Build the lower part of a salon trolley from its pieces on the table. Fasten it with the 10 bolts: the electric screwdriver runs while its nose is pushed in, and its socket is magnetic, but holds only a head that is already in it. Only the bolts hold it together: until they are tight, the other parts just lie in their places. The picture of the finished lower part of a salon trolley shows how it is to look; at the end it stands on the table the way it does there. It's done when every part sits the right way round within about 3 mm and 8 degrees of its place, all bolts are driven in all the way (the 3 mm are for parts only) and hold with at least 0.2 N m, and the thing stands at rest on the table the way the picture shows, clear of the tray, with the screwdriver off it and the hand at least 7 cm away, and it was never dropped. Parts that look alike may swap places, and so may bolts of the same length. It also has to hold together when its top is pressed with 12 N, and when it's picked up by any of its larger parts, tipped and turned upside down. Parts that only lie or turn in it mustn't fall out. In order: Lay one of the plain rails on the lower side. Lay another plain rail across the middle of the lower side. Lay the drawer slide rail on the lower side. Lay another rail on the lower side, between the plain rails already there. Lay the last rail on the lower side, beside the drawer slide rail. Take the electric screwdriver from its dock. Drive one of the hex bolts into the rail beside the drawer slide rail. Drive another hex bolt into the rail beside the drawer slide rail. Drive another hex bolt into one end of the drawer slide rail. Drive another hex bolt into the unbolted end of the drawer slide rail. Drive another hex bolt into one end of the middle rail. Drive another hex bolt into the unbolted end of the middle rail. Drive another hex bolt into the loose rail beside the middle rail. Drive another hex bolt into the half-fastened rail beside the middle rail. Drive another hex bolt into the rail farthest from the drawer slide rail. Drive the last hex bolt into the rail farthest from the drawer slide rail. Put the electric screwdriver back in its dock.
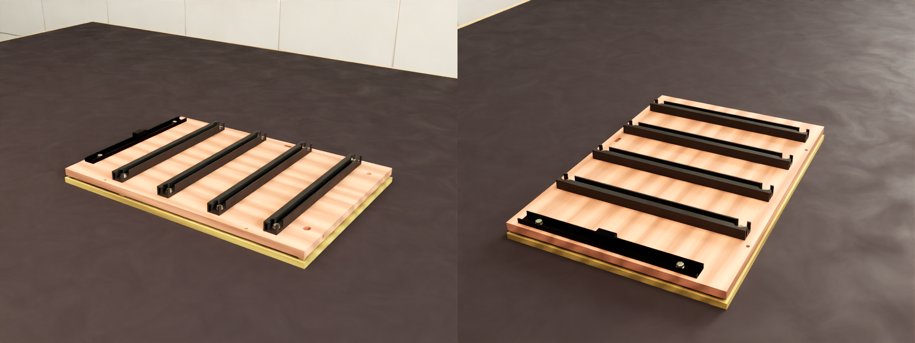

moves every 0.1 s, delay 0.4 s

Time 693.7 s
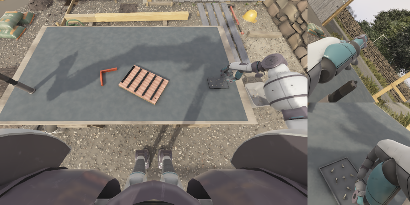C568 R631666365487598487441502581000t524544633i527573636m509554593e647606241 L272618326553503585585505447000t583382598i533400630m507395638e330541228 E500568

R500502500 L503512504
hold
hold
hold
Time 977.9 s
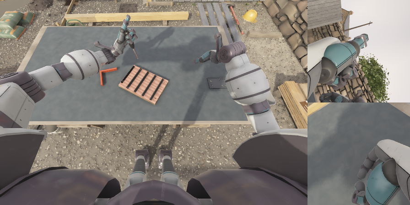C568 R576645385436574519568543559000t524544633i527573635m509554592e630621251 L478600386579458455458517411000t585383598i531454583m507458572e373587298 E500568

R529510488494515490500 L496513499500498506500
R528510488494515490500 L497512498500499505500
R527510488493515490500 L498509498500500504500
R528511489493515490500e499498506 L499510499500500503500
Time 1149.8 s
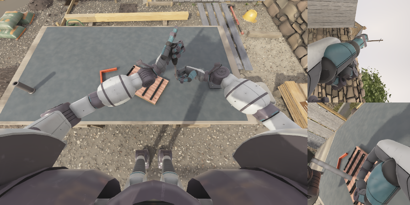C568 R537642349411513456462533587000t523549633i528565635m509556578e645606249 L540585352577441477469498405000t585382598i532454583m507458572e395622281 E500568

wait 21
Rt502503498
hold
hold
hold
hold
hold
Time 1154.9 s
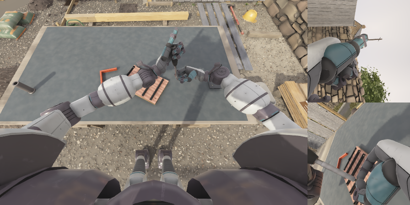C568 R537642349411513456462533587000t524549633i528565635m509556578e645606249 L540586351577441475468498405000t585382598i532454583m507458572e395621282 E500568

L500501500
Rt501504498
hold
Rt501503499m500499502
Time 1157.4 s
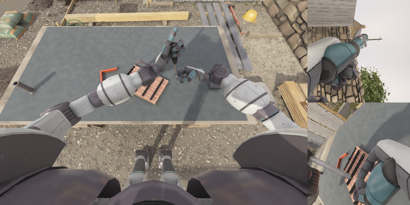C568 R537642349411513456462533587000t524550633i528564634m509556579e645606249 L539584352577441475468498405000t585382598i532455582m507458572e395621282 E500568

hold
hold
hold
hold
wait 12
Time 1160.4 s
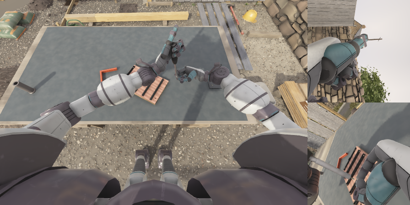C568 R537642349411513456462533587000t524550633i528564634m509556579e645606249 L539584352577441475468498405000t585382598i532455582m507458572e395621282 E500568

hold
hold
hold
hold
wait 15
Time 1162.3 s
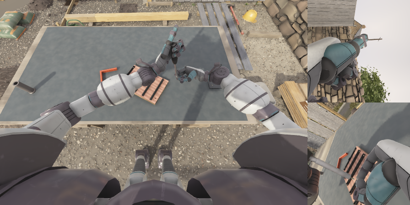C568 R537642349411513456462533587000t524550633i528564634m509556579e645606249 L539584352577441475468498405000t585382598i532455582m507458572e395621282 E500568

hold
hold
hold
hold
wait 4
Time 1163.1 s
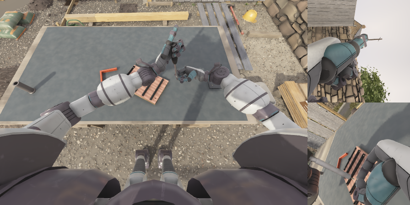C568 R537642349411513456462533587000t524550633i528564634m509556579e645606249 L539584352577441475468498405000t585382598i532455582m507458572e395621282 E500568

hold
hold
hold
hold
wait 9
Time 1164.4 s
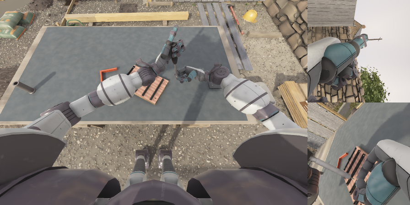C568 R537642349411513456462533587000t524550633i528564634m509556579e645606249 L539584352577441475468498405000t585382598i532455582m507458572e395621282 E500568

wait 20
R502500501 L500499500
R505500503e502497503 L500498500
R511499505501499500500t500501499i500499500m500500502 L498497500
R516498507502498500500t500498500i499504501 L495496500500499501500
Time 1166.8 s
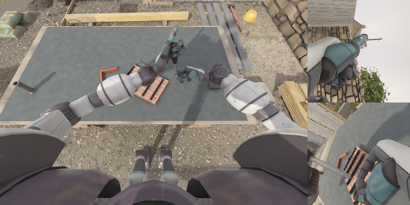C568 R537642349411513456462533587000t524550633i528564634m509556579e645606249 L539584352577441475468498405000t585382598i532455582m507458572e395621282 E500568

R521497508504496500500t500494500i499508501m500499507 L490498498501499502500
R524497508506493500500i499508501m500499511 L486500497501499503500
R525498507508489499500m500499510 L483503496502499503500
R524498506510487499500m500500506 L481504494502499503500
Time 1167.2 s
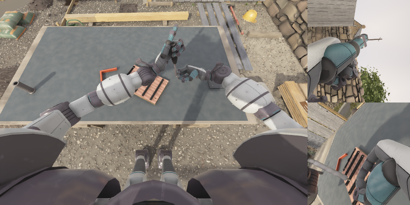C568 R541642351412514455461531587000t524549633i528565635m509556580e646605250 L538583352577441475468498405000t585382598i532455582m507458572e394621281 E500568

R525499505512486499500 L480505494502499503500
R525499503512485499500m500500501 L480505495502498503500
R524499503512485499500m500500501 L480506495502498503500
R524500503512485499500e496495522 L481506494502499503500
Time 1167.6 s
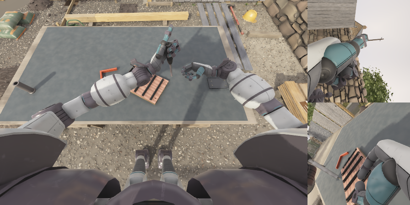C568 R551641353417519447451524584000t524544633i527572636m509554591e645605254 L533584351579444476470499405000t585382598i532455582m507458572e389619279 E500568

R524501503512485499500 L481507495502499503500
R524501503512485498500 L481508496502499503500
R524501503512485498500 L482507495503499503500
R524502503512485499500 L483507494503499503500
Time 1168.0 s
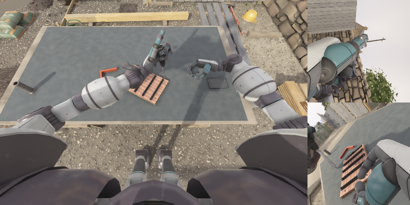C568 R563641354431532435433508574000t524544633i527573636m509554593e642604263 L523586348582448477473500404000t585382598i532455582m507458572e379615273 E500568

R524504502512485499500 L483508494502499503500
R525504502513485499500 L482508495502499503500
R525504503513485498500 L482509495502499503500
R525504503512485498500 L483509495502499503500
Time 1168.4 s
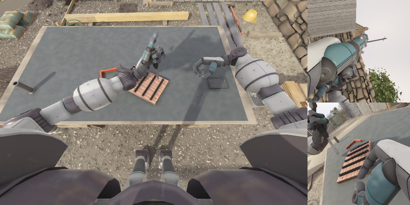C568 R574643355446545429420497559000t524544633i527573636m509554593e640602271 L515590346585453477475502403000t585382598i532455582m507458572e372611269 E500568

R524505503512485498500 L483509495502499503500
R524505502512485498500 L483509495502499503500
R524506501512485498500e499489513 L483510495502499503500
R525507500512485498500 L482510495502499503500
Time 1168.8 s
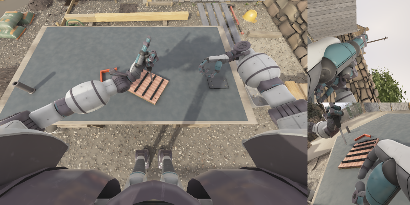C568 R584645356459557429410489543000t524544633i527573636m509554593e638600276 L509594344587456477476503403000t585382598i532455582m507458572e367608266 E500568

R525507501512485498500e503486510 L482510496502498503500
R524508501512485499500e506483510 L483510495
R524507501512486499500 L484509495502499503500
R524506501512486498500e507485505 L485510495502499503500
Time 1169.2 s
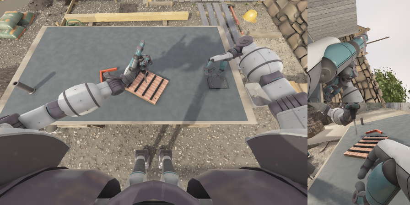C568 R595648357475570433403485521000t524544633i527573636m509554593e637597282 L501598342589460478478505403000t585382598i532455582m507458572e362604261 E500568

R525507501512486498500e509483504 L485511495502499503500
R525508501513486498500 L485511495502499503500
R524509500513486499500 L486511496
R523509500512485499500 L488511497501499502500
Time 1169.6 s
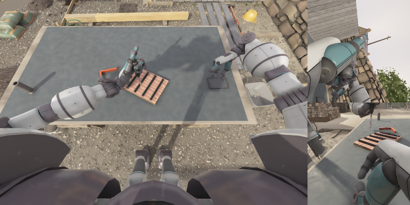C568 R606651358489581443401485498000t524544633i527573636m509554593e639591286 L494603340591464479480506402000t585382598i532455582m507458572e357600257 E500568

R524509500512486498500 L492511497
R524510500512486498500 L495510498
R525511500512486498500e509491493 L498509499501500501500
R523513499511486499500 L500509500
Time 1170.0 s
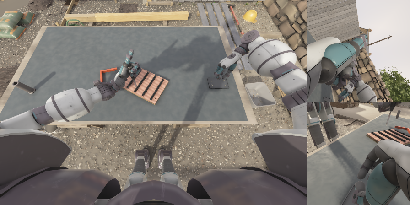C568 R619656359501592460405489472000t524544633i527573636m509554593e643585286 L488608338592467481482508402000t585382598i532455582m507458572e354597253 E500568

R520515499510489499500 L501509500
R516519499508492499500 L500510499
R511520499505495499500 L500508499
R505519500502497500500 L500507500
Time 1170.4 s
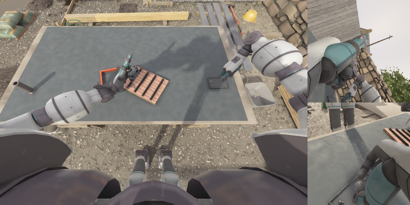C568 R628660360509597476411497454000t524544633i527573636m509554593e646583284 L486612338593468481482508402000t585382598i532455582m507458572e354598252 E500568

R502515500 L501506500
R501509500 L500504500
R501504500501500499500 L500501499
hold
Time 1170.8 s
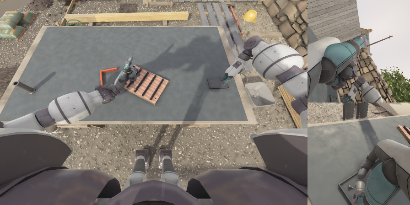C568 R634668360512598486417502445000t524544633i527573636m509554593e647583282 L486616337593468481482508402000t585382598i532455582m507458572e355599252 E500568

hold
hold
hold
hold
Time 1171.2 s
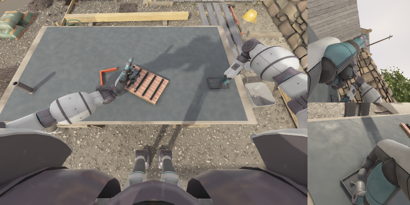C568 R635672360512598487417503444000t524544633i527573636m509554593e646585282 L486618337593468481482508402000t585382598i532455582m507458572e355600252 E500568

hold
hold
hold
hold
hold
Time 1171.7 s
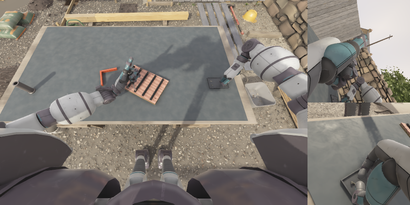C568 R635672360512598487417503444000t524544633i527573636m509554593e646585282 L486618337593468481482508402000t585382598i532455582m507458572e355600252 E500568

hold
hold
hold
hold
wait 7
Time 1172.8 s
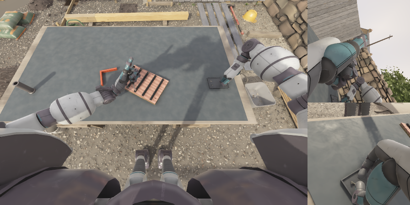C568 R635672360512598487417503444000t524544633i527573636m509554593e646585282 L486618337593468481482508402000t585382598i532455582m507458572e355600252 E500568

hold
hold
hold
hold
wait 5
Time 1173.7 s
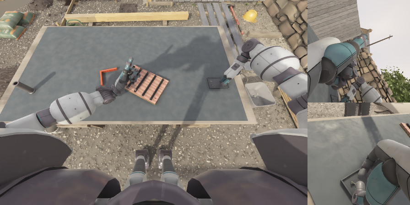C568 R635672360512598487417503444000t524544633i527573636m509554593e646585282 L486618337593468481482508402000t585382598i532455582m507458572e355600252 E500568

hold
hold
hold
hold
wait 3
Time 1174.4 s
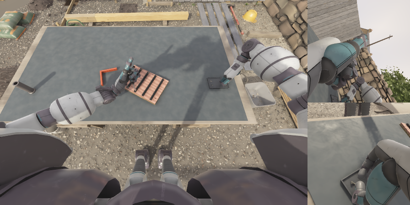C568 R635672360512598487417503444000t524544633i527573636m509554593e646585282 L486618337593468481482508402000t585382598i532455582m507458572e355600252 E500568

hold
hold
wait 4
L500500500
L500501500
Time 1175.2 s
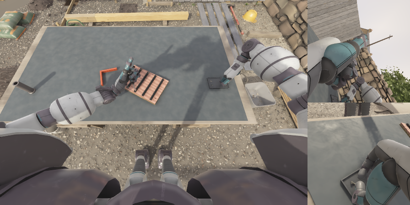C568 R635672360512598487417503444000t524544633i527573636m509554593e646585282 L486618337593468481482508402000t585382598i532455582m507458572e355600252 E500568

L500502500
L500503500
L500504500
L500503500
L501502500
